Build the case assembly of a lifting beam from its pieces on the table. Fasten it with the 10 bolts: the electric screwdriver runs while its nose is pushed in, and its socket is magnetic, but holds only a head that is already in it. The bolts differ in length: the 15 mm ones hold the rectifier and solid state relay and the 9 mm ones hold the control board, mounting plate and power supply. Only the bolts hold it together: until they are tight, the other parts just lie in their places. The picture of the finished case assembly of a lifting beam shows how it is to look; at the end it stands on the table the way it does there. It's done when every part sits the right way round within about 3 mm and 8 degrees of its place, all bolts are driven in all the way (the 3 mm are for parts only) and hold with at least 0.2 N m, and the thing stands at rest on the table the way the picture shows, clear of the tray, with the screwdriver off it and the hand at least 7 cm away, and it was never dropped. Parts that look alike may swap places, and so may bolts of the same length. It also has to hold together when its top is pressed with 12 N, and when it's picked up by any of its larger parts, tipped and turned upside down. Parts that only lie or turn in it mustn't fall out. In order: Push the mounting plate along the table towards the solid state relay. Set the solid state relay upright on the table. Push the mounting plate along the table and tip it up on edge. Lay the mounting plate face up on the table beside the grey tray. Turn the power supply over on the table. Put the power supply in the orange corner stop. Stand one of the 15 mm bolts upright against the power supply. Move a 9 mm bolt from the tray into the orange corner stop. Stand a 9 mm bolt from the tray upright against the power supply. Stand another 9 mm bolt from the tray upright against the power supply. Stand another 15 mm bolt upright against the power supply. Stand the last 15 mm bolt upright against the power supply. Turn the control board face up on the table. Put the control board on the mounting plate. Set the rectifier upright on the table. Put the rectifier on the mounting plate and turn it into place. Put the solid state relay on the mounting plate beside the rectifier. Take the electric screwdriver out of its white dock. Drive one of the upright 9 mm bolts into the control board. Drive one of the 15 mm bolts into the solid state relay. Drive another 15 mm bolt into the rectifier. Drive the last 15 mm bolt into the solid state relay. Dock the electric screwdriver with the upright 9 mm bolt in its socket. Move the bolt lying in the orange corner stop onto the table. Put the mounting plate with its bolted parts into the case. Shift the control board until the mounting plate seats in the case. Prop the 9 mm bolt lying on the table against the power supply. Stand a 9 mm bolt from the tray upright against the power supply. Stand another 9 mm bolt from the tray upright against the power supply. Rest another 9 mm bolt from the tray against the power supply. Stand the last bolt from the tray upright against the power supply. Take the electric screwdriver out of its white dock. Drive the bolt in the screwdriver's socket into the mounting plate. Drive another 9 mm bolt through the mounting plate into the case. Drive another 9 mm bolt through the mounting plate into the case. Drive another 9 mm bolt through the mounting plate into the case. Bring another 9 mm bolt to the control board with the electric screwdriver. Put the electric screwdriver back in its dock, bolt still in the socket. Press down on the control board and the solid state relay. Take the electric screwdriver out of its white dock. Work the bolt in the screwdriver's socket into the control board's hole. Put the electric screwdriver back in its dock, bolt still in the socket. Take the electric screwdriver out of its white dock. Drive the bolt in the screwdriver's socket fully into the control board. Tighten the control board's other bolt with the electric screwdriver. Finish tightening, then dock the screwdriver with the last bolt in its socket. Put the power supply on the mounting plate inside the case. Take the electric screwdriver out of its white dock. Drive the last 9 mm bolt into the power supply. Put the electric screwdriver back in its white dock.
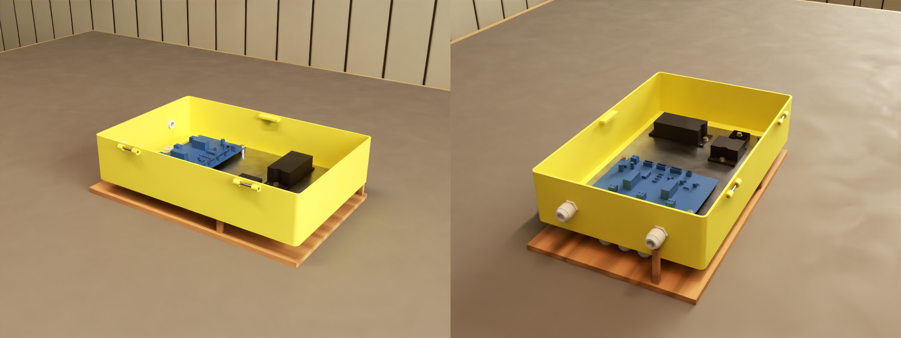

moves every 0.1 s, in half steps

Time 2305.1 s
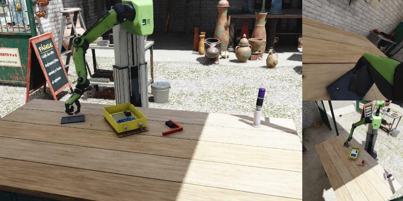C521 R371695701507598484424495435002t518534606i518560607m506543574r490540566e378595776

R456506543507482497500
R468504535507486497500
R483504521504492498500
R493502508502496499500
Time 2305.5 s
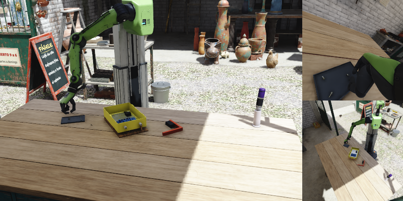C521 R364696708511599489431500427002t518534606i518560607m506543574r490540566e375590777

hold
hold
hold
B500500501
R507498497 B500500510
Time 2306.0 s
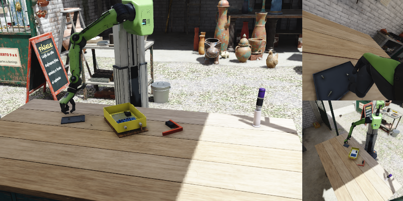C521 R364696709511599489432500427002t518534606i518560607m506543574r490540566e375590777

R524498484498494501500 B500500527
R549500464496488502500 B500500546
R565500456496486502500 B500500559
R566500462496488502500 B500500564
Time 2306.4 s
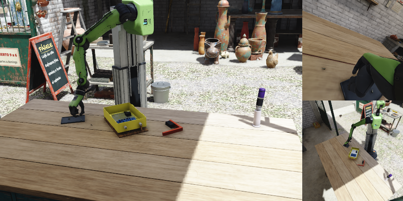C521 R387696692513599490446498416002t518534606i518560607m506543574r490540566e384593766

R547500478498490501500 B500500561
R515500495 B500500551
R477498508502504499500 B500500535
R445498519502512499500 B500500515
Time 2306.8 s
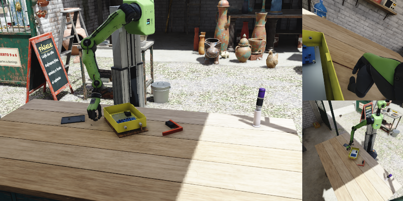C521 R414696680514599491462497408002t518534606i518560607m506543574r490540566e396595753

R426500526504514498500
R430500524504514498500
R453498518502510499500
R478498510
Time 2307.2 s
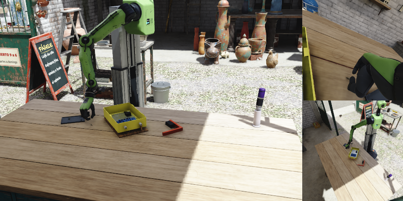C521 R401696684514599492454500411002t518534606i518560607m506543574r490540566e393590754

R494500505
hold
R500500500500500500500
hold
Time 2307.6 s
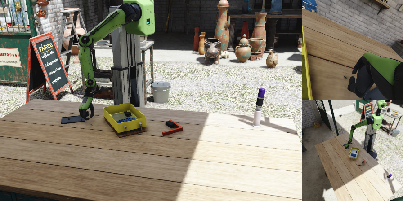C521 R400696685514599493453500412002t518534606i518560607m506543574r490540566e393590754

hold
hold
hold
R500508500
R498524501
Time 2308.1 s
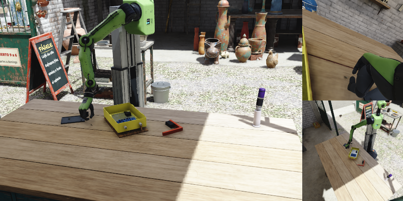C521 R400697685514599493453500412002t518534606i518560607m506543574r490540566e393591754

R498530501
R500526500
R502520499
R500516500
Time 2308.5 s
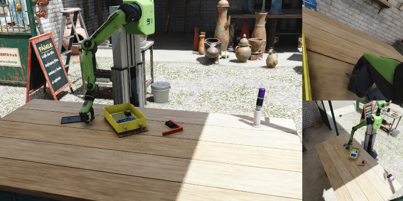C521 R400702685514599492453500412002t518534606i518560607m506543574r490540566e397597757

R500510500
hold
hold
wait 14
R502500499
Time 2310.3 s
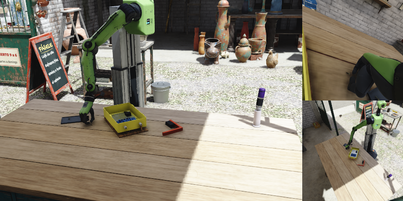C521 R400703685514599492453500412002t518534606i518560607m506543574r490540566e398599757

R505500496500498500500
R507502492500496500500
R507504492498494501500
R507506492
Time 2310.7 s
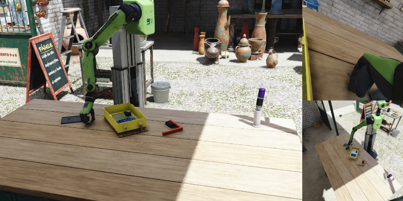C521 R401704684514599492456499410002t518534606i518560607m506543574r490540566e399600757

R506506490498496501500
R506506490498494501500
R506506490
R506508495499496498500
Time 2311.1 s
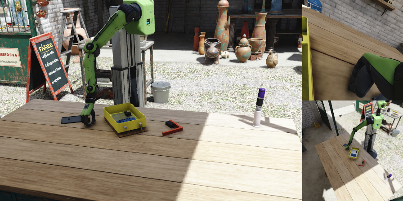C521 R403705682514599492459498409002t518534606i518560607m506543574r490540566e401602756

R503508496
R502508499
R500508500
R500510500501500502500t500499501
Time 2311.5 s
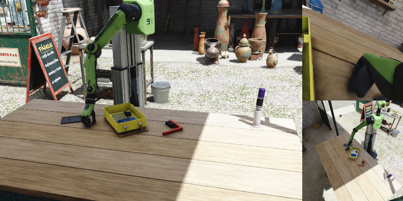C521 R403706682515599492460498409002t518535605i518560607m506543574r490540566e403604756

hold
Ri500500501
Rt500499502
Ri500501501
Rt500498503i500501502
Rt500500501i500500501
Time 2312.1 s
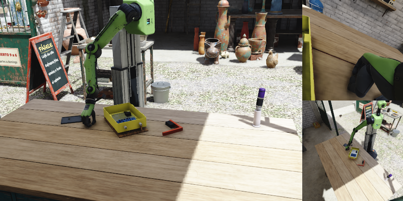C521 R403706682514599492460498408002t518535605i518560607m506543574r490540566e403604756

Rt500502500i500497499m500500499r500500499
Rt500505498i500495498m500500497r500500497
Ri501495498
Rm500500497r500500497
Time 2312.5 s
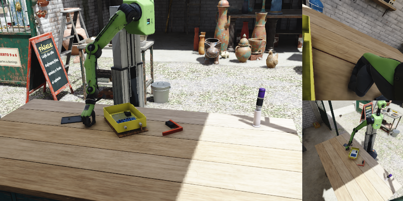C521 R403706682514599492460498408000t518539603i519556605m506543571r490540563e403604756

Rt500503500i500498500m500500497r500500497
Rm500500497
Ri500498501m500500497r500500497
Ri500498500m500500497
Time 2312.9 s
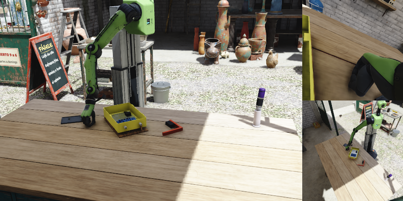C521 R403706682514599492460498408000t518540603i519555605m507543567r490540560e403604756

Rt500501501m500500497r500501497
Rt500500501i500500501m500501498
Rm500501500r500501499
Ri500499501r500501501
Rm500500501
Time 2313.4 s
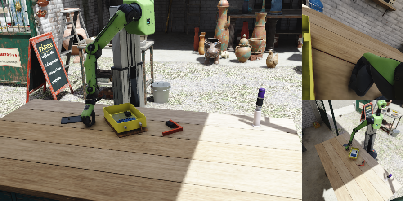C521 R403706681514599492460498409000t518540604i519554605m507544566r490542558e403604756

Rm500500501r500500501
R500504500t500501501
Rm500500501
hold
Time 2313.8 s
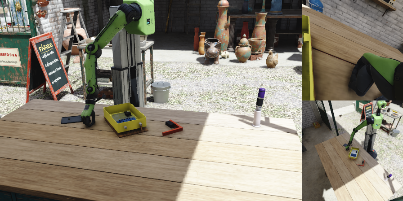C521 R403706681514599492460498408000t518540604i519554606m507544567r490542559e403604756

hold
R500504500i500499500
Rt500501500r500500501
hold
R502502499
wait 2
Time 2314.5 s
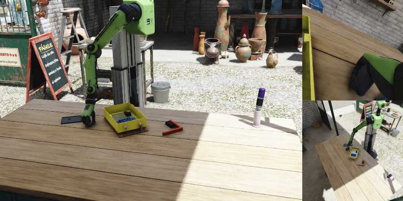C521 R403706681514599492460498409000t518540604i519554606m507544567r490542560e403604756

R500502500t500502500i500498500
R500500500m500500499r500500499
Rt500503499i500497499m500500498r500500498
Rt501504498i501496498m500501498r500501497
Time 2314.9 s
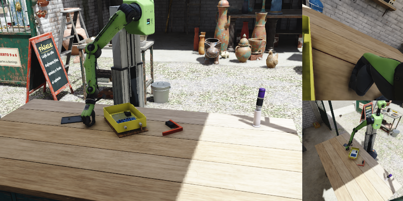C521 R403706681514599492460498409000t518541605i519554606m507544566r490542559e402604756

R500500500m500501498
Rm500501498r500501498
hold
R500498500
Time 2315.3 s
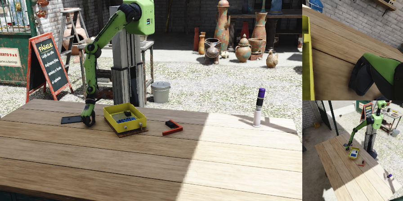C521 R403706681514599492460498409000t518541605i519554606m507545563r490543556e402604756

R500496500
R500496500
R500494500
R500494500
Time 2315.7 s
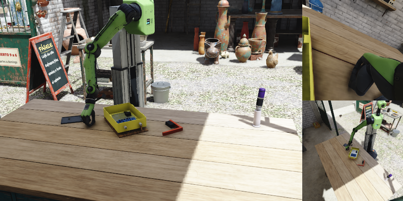C521 R403705681514599492460498409000t518541605i519554606m507545563r490543556e402603756

R500494500
hold
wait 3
Rt500504498
R500496500t500503499i500497499
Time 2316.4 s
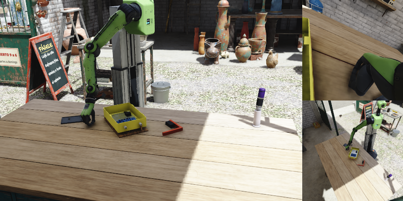C521 R403705681514599492460498409000t518541605i519554606m507545563r490543556e401602756

R501494502i500498499
R500492500
R500492500t500502499r500500501
Ri500498499m500499501
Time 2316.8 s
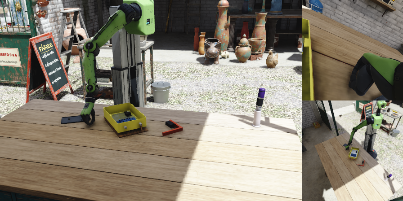C521 R403703681514599492460498409000t518541605i519554607m507545563r490543556e400600756

hold
Rm500499502r500499501
hold
hold
Rr500500501
Rm500500501
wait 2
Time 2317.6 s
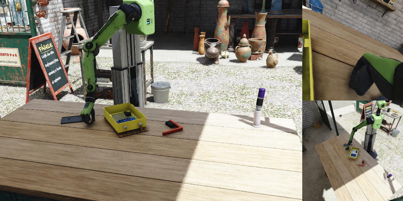C521 R403703681514599492460498409000t518541605i519554607m507544566r490542558e400600756

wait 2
Ri500499499
hold
Ri500498499
hold
R500494500
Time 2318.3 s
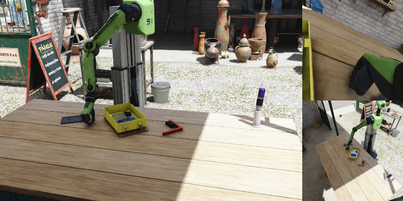C521 R403703681514599492460498409000t518541605i519554607m507544566r490542558e400600756

R500484500
R503470496500502500500
R504458494498504501500
R513444481496510502500
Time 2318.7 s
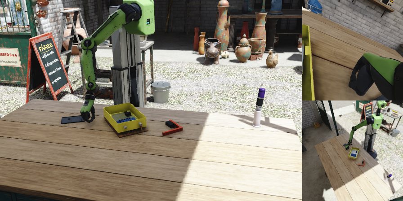C521 R403699681514599491459498409000t518541605i519554607m507544566r490542558e396595754

R523436469491518504500
R533438458485526505500
R539448451483530506500
R543458451481532507500
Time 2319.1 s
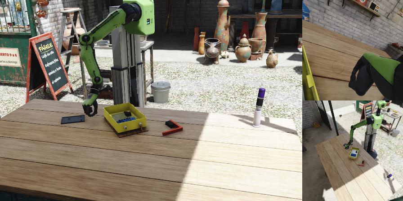C521 R409685672508598480444488418000t518541605i519554607m507544566r490542558e395588748

R544464457484532508500
R546470461489534510500
R549474464494536510500
R552478469499538507500
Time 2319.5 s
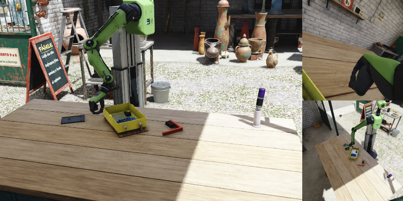C521 R418679663496596471427478435000t518541605i519554607m507544566r490542558e404597745

R553480473504536505500
R556482478507536501500
R560482483510536498500
R565484487513536494500
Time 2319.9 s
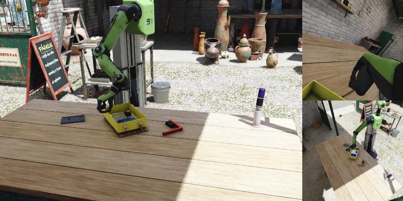C521 R430676659488597478413479456000t518541605i519554607m507544566r490542558e421607740

R570486489514534491500
R573488494515532489500
R574488498514530487500
R569490501514526487500
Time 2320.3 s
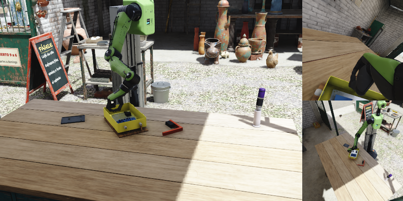C521 R443673658491599489404489473000t518541605i519554607m507544566r490542558e439610733

R561492502513522490500
R553496504511518490500
R545496505507514492500
R527498505505508496500
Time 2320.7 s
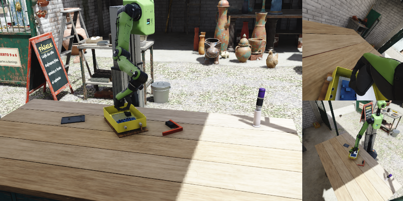C521 R456672659498600499401498489000t518541605i519554607m507544566r490542558e452608729

R512498501
R500500500502502499500
R500500500
R500500500500500500500
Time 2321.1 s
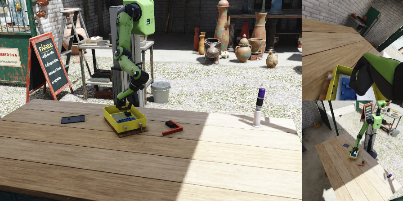C521 R458672659499600500400499491000t518541605i519554607m507544566r490542558e454607728

hold
hold
hold
R504500500 B500500506
R519498502499496498500 B500500520
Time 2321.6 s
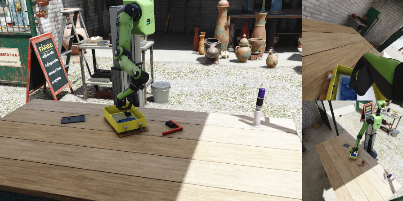C521 R458672659499600500401499490000t518541605i519554607m507544566r490542558e454607728

R543496506499492494500 B500500537
R564492509500488491500 B500500552
R570492511502486490500 B500500563
R561494513502486490500 B500500571
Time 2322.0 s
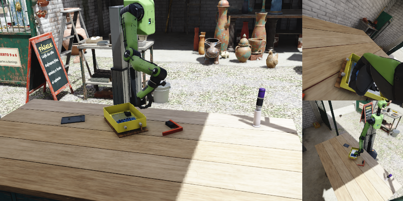C521 R493671662505600501405505469000t518541605i519554607m507544566r490542558e471609729

R546496514503490492500 B500500573
R527498510 B500500571
R508500503 B500500564
R488500494498502501500 B500500553
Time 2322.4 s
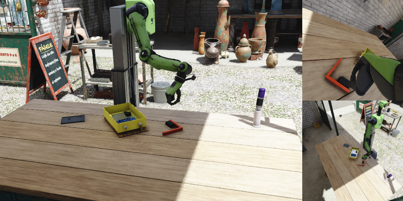C521 R533670673507600504416509447000t518541605i519554607m507544566r490542558e494610732

R468502484497506504500 B500500539
R452504474496510506500 B500500523
R442506466495514509500
R442506466495514509500
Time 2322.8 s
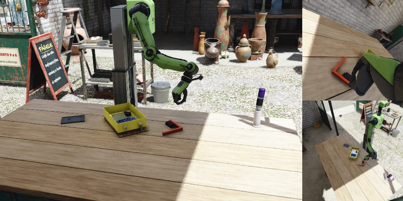C521 R537671673503600502416503446000t518541605i519554607m507544566r490542558e500609732

R451506472496512506500
R471504485497506504500
R488500494499502503500
R496498500i500499500
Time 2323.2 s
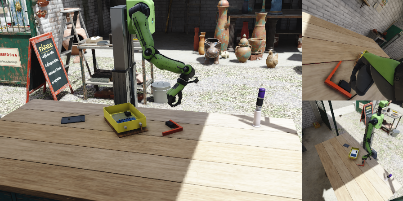C521 R530672669499600500413499451000t518541605i519554607m507544566r490542558e498607730

hold
hold
hold
R501500502i500498499
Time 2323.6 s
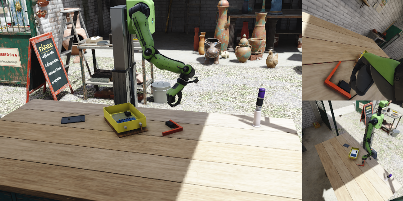C521 R530672669499600500413499451000t518541605i519554607m507544566r490542558e498607730

R500500500
hold
R500500500t500502499
R500510500e500510500
